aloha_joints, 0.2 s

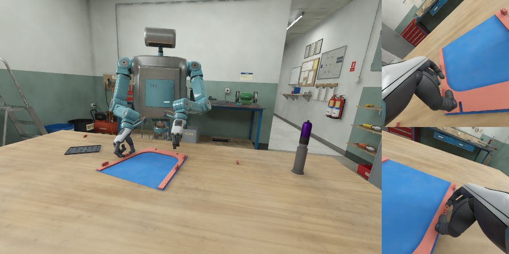R joints 31 7 -35 76 -11 -61 82, 588 -109 7, 23 31 -92, 82 -58 0, 13, tips 18 28 106, 17 67 107, 7 45 63. L joints 39 13 -38 81 10 -67 33, 585 117 53, 1 -2 -100, -100 7 -2, 21, tips 17 -21 106, 17 -72 108, 6 -44 74. Torso joints 320. Base. Camera 1373 117 353, -97 9 -24, 8 100 4
[0.686, 0.221, -0.658, 1.415, 0.180, -1.176, 0.574, 0.22, 0.017, -0.021, 0.106, 0.017, -0.072, 0.108, 0.006, -0.044, 0.074, 0.543, 0.117, -0.610, 1.323, -0.189, -1.062, 1.423, 0.14, 0.018, 0.028, 0.106, 0.017, 0.067, 0.107, 0.007, 0.045, 0.063, 0.320, 0.000, 0.000, 0.000]

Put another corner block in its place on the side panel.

[0.686, 0.221, -0.658, 1.415, 0.180, -1.176, 0.574, 0.22, 0.017, -0.022, 0.106, 0.016, -0.072, 0.108, 0.006, -0.044, 0.074, 0.543, 0.117, -0.610, 1.323, -0.189, -1.062, 1.423, 0.16, 0.018, 0.027, 0.106, 0.017, 0.068, 0.107, 0.007, 0.045, 0.063, 0.320, 0.000, 0.000, 0.000]
